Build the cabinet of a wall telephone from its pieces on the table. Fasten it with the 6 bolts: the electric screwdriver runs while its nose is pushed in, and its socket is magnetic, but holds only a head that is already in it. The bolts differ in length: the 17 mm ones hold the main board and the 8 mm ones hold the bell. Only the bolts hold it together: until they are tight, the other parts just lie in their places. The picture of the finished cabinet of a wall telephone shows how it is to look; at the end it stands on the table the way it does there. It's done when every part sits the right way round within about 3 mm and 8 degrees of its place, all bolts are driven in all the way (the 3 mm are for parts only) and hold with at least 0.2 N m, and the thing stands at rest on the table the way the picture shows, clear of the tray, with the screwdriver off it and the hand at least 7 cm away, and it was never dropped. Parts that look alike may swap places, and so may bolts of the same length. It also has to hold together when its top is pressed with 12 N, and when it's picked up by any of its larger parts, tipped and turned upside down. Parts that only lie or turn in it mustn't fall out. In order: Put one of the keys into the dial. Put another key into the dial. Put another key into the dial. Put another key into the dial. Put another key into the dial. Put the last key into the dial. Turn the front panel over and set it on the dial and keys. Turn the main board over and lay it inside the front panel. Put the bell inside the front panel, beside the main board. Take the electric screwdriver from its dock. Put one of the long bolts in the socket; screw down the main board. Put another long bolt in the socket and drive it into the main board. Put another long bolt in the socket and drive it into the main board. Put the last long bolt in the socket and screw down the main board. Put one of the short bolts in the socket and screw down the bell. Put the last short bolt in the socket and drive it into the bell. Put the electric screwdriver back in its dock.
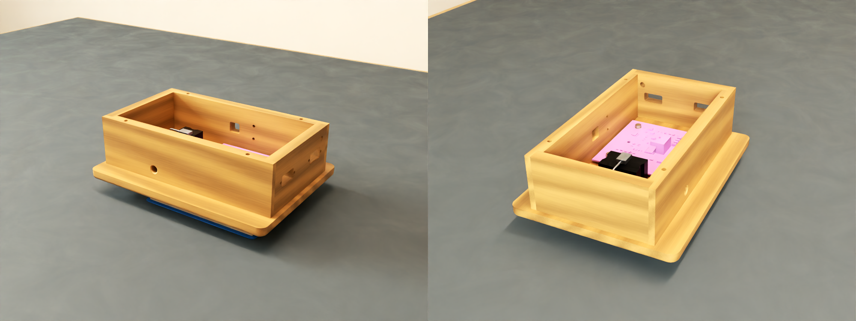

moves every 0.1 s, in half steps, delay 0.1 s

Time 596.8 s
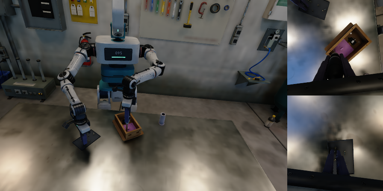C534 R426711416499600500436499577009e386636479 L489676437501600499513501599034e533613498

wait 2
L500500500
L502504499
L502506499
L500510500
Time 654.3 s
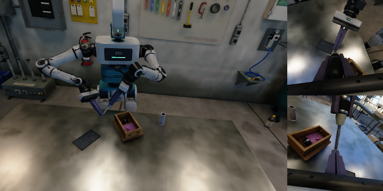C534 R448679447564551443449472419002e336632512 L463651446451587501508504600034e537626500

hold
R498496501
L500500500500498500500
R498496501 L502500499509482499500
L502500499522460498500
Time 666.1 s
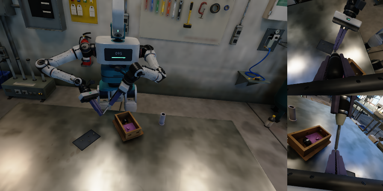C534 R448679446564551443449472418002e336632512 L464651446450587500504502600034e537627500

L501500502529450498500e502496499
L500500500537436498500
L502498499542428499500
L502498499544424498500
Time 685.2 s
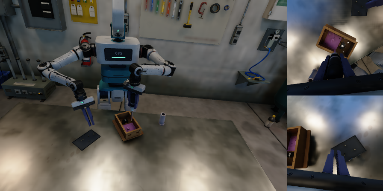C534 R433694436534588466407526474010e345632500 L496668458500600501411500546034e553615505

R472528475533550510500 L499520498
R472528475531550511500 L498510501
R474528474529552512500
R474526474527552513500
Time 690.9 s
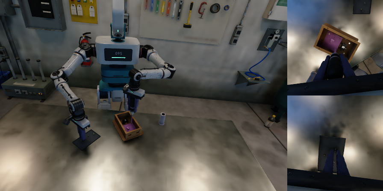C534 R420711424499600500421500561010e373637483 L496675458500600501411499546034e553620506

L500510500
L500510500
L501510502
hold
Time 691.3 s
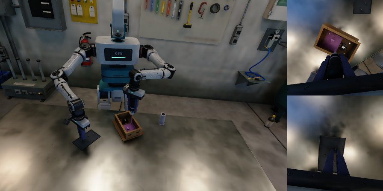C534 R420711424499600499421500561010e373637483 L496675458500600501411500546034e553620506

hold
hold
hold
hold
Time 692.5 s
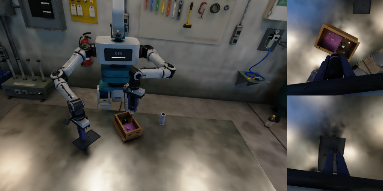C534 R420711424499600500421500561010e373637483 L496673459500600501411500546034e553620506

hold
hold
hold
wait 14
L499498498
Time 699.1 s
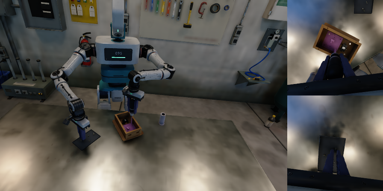C534 R420711424499600500421500561010e374637483 L496678458501600501411500546034e553621506

hold
L500504500
L500506500
L500510500
L502510499
L502510499
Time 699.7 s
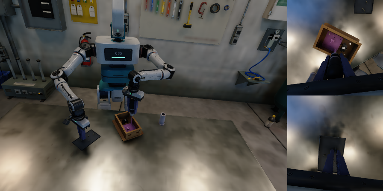C534 R420711424499600499421500561010e374637483 L496678458501600501411500546034e553621506

hold
L500510500
hold
hold
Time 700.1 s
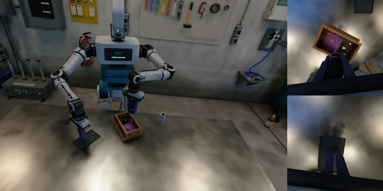C534 R420711424499600499421500561010e374637483 L496679458501600501411500545034e553622506

hold
hold
Le497526502
L499510498
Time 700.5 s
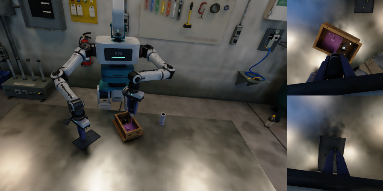C534 R420711424499600499421500561010e374637483 L496679458501600501411500546034e552623506

hold
hold
hold
L499510498
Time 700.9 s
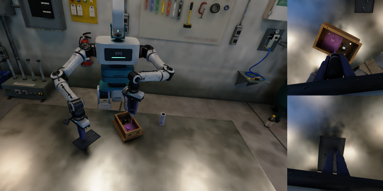C534 R420711424499600499421500561010e373637483 L496679458501600501411500545034e552624506

hold
hold
L499512498
hold
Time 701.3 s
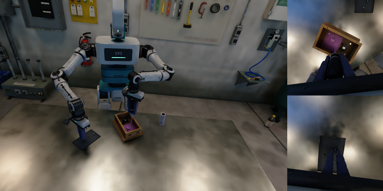C534 R420711424499600499421500561010e373637483 L496679458501600501411500545034e552624506

hold
hold
hold
hold
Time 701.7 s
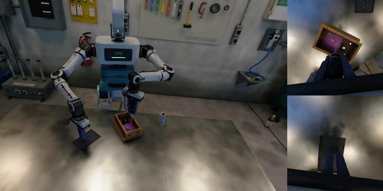C534 R420711425499600499421500561010e373637483 L496679458501600501411500545034e552624506

hold
hold
hold
hold
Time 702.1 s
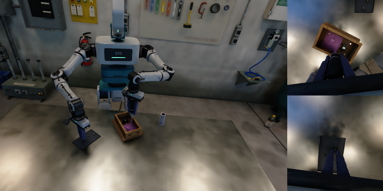C534 R420711425499600499421500561010e373637483 L496679458501600501411500545034e552625506

hold
hold
L499510498
hold
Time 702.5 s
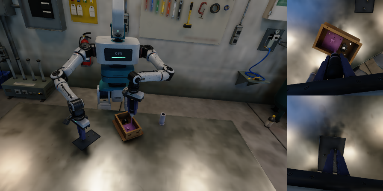C534 R420711424499600499421500561010e373637483 L496679458501600501411500545034e552625506

hold
L499512498
hold
hold
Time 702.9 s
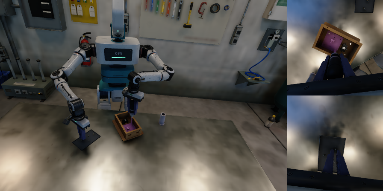C534 R420711425499600499421500561010e373637483 L496679458501600501411500545034e552625506

hold
hold
hold
hold
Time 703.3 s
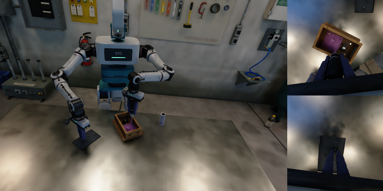C534 R420711425499600499421500561010e373637483 L496680458501600501411500545034e552625506

hold
hold
hold
hold
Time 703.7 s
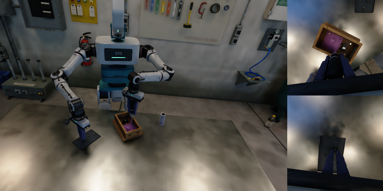C534 R420711425499600499421500561010e373637483 L496680458501600501411500545034e552625506

L499512498
hold
hold
hold
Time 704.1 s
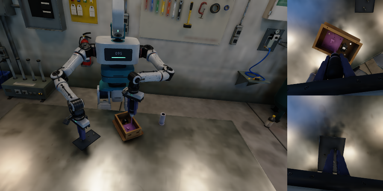C534 R420711425499600499421500561010e373637483 L496680458501600501411500545034e552625506

R502502499500502500503
R502506499500504500500
R502514499500508500500
R502516499
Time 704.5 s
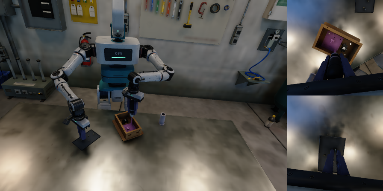C534 R421711424499600499422500563010e374638483 L496680458501600501411500545034e552625506

R501512502
R501510502500502500496
R500508500
R502508499
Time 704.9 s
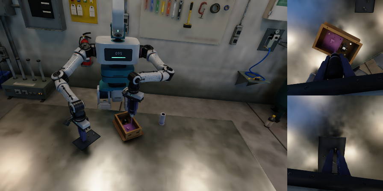C534 R421714425499600499424500565013e374638483 L496680458501600501411500545034e552625506

R502506499502498499505
L499512498
R500502500500500500500
R500502500500500500492
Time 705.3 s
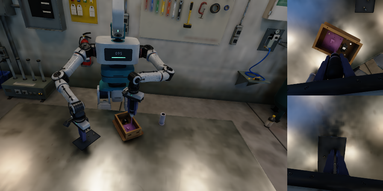C534 R421715425500600500424500565008e375639483 L496680458501600501411500545034e552625506

hold
hold
hold
hold
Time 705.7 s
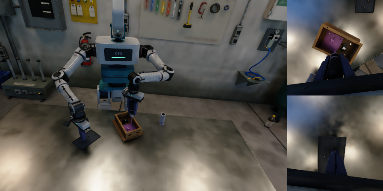C534 R421715425500600500424500565002e375639483 L496680458501600501411500545034e552625506

hold
hold
L499512498
hold
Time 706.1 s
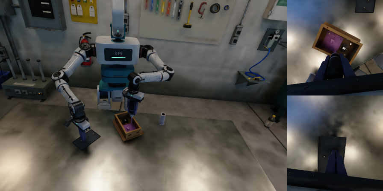C534 R421715425500600500424500565002e375639483 L496680458501600501411500545034e552625506

hold
hold
hold
L499512498
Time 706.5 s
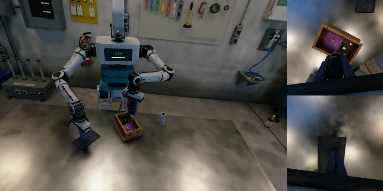C534 R421715425500600500424500565002e375639483 L496680458501600501411500545034e552625506

hold
hold
hold
L499512498
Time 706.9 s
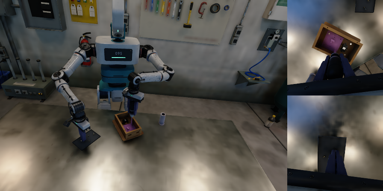C534 R421715425500600500424500565002e375639483 L496680458501600501411500545034e552625506

hold
hold
L499512498
hold
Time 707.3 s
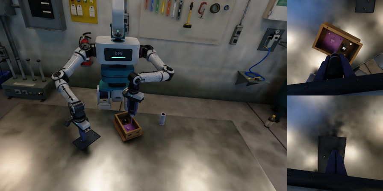C534 R421715425500600500424500565002e375639483 L496681458501600501411500545034e552625506

hold
L499512498
hold
hold
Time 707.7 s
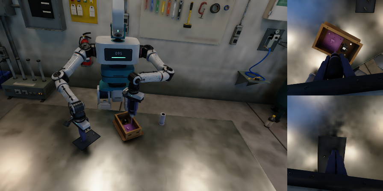C534 R421715425500600500424500565002e375639483 L496681458501600501411500545034e552625506

hold
hold
hold
hold
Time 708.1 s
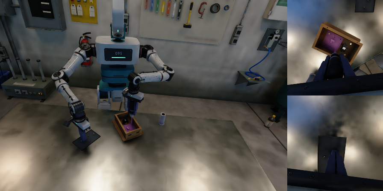C534 R421715425500600500424500565002e375639483 L496681458501600501411500545034e552625506

L499514498
hold
hold
hold
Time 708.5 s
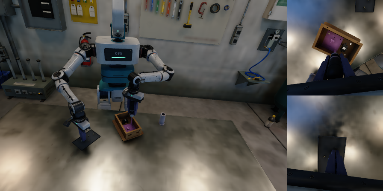C534 R421715425500600500424500565002e375639483 L496681458501600501411500545034e552625506

hold
hold
hold
L499506498
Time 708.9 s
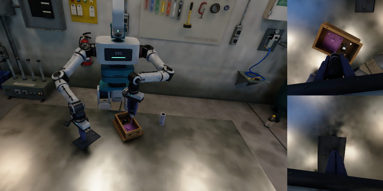C534 R421715425500600500424500565002e375639483 L496681458501600501411500545034e552625506

L499498498
L498494497
L500496496
L500508496
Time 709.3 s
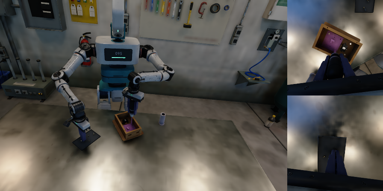C534 R421715425500600500424500565002e375639483 L496680458501600501411500545034e552625506

L499520498
L499520498
L499516498
hold
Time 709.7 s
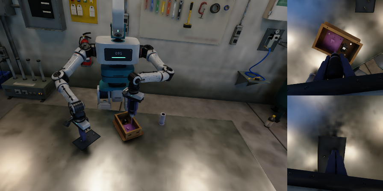C534 R421715425500600500424500565002e375639483 L496681458501600501411500545034e552625506

hold
hold
hold
hold
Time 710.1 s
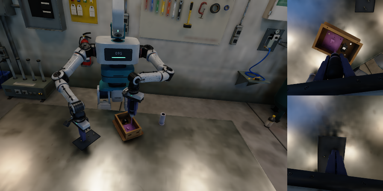C534 R421715425500600500424500565002e375639483 L496681458501600501411500545034e552625506

hold
hold
hold
hold
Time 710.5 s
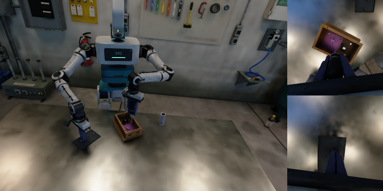C534 R421715425500600500424500565002e375639483 L496681458501600501411500545034e552625506

hold
hold
hold
hold
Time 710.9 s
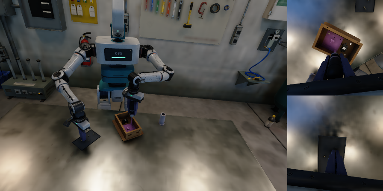C534 R421715425500600500424500565002e375639483 L496681458501600501411500545034e552625506

hold
hold
hold
hold
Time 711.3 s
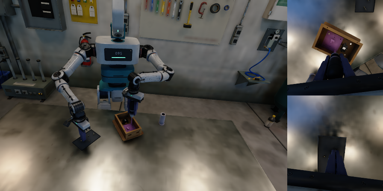C534 R421715425500600500424500565002e375639483 L496681458501600501411500545034e552625506

hold
hold
hold
hold
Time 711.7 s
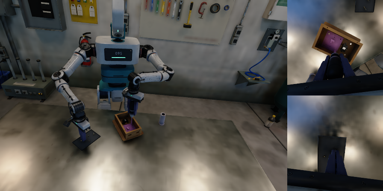C534 R421715425500600500424500565002e375639483 L496681458501600501411500545034e552625506

hold
hold
hold
hold
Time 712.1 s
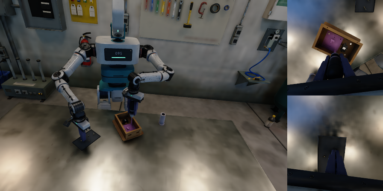C534 R421715425500600500424500565002e375639483 L496681458501600501411500545034e552625506

hold
hold
hold
hold
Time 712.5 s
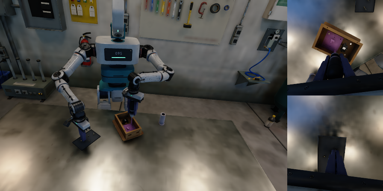C534 R421715425500600500424500565002e375639483 L496681458501600501411500545034e552625506

hold
hold
hold
hold
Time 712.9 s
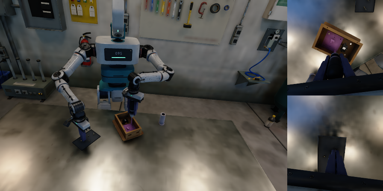C534 R421715425500600500424500565002e375639483 L496681458501600501411500545034e552625506

hold
hold
hold
hold
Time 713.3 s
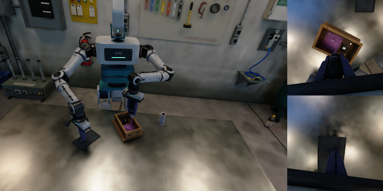C534 R421715425500600500424500565002e375639483 L496681458501600501411500545034e552625506

hold
hold
hold
hold
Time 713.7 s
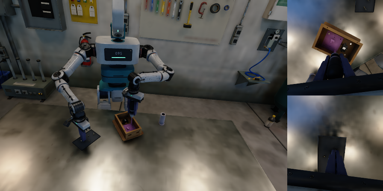C534 R421715425500600500424500565002e375639483 L496681458501600501411500545034e552625506

hold
hold
hold
hold
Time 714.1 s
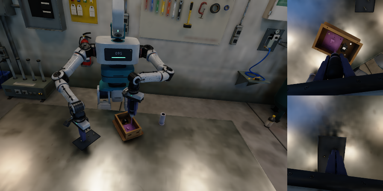C534 R421715425500600500424500565002e375639483 L496681458501600501411500545034e552625506

hold
hold
hold
hold
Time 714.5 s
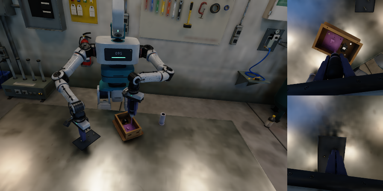C534 R421715425500600500424500565002e375639483 L496681458501600501411500545034e552625506

hold
hold
hold
hold
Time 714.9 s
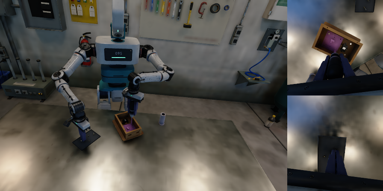C534 R421715425500600500424500565002e375639483 L496681458501600501411500545034e552625506

hold
hold
hold
hold
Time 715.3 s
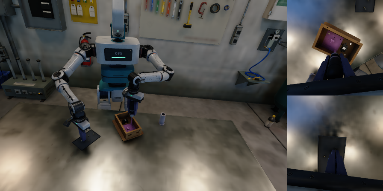C534 R421715425500600500424500565002e375639483 L496681458501600501411500545034e552625506

hold
hold
hold
hold
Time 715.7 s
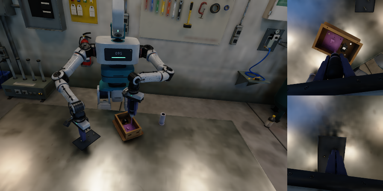C534 R421715425500600500424500565002e375639483 L496681458501600501411500545034e552625506

R502494499498498501500 L501508497
R502474503496492498500 L501488497
R507460507491480494500 L500462496
R516464514482462490500 L498434497e500456493
